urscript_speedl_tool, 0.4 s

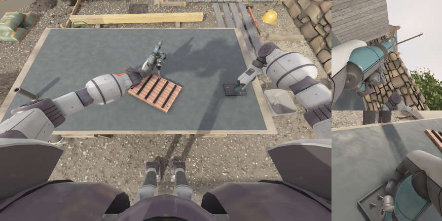R 511 706 440, 11 98 -14, -87 3 -49, 0, tips 24 44 133, 27 73 135, 8 55 93. L 23 501 508, 91 -32 -25, -24 8 -97, 0, tips 85 -118 98, 32 -46 83, 7 -42 72. Base. Head 0 68. Camera 725, 0 93 38, 100 0 0

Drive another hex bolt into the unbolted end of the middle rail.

speedl(in_tool([0.000, 0.000, 0.000, 0.00, 0.00, 0.00]), a=5) # right
rq_move(255) # right
set_thumb([0.000, 0.000, 0.000]) # right
set_index([0.000, 0.000, 0.000]) # right
set_middle([0.000, 0.000, 0.000]) # right
speedl(in_tool([-0.003, -0.003, 0.001, 0.00, 0.00, 0.00]), a=5) # left
rq_move(255) # left
set_thumb([0.000, 0.000, 0.000]) # left
set_index([0.000, 0.000, 0.000]) # left
set_middle([0.000, 0.000, 0.000]) # left
set_base([0.000, 0.000, 0.000])
set_head([0.00, 0.00])
